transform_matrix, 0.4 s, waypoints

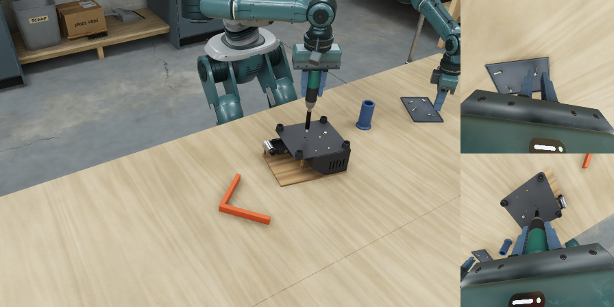R 540 -184 230, 0 1 -100, -51 -86 -1, 30. L 584 325 49, 0 0 -100, 63 -78 0, 16. Base. Camera 1260 -852 794, -67 40 -63, 51 86 0
right matrix: 0.860 -0.511 -0.001 0.540 -0.511 -0.860 0.011 -0.184 -0.007 -0.009 -1.000 0.230; gripper: 0.030
left matrix: 0.780 0.626 0.000 0.584 0.626 -0.780 -0.004 0.325 -0.002 0.003 -1.000 0.049; gripper: 0.016
base: 0.000 0.000 0.000

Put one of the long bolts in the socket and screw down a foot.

right matrix: 0.860 -0.511 0.003 0.541 -0.511 -0.860 0.003 -0.184 0.001 -0.004 -1.000 0.227; gripper: 0.000
left matrix: 0.780 0.626 0.003 0.584 0.626 -0.780 -0.004 0.324 0.000 0.005 -1.000 0.050
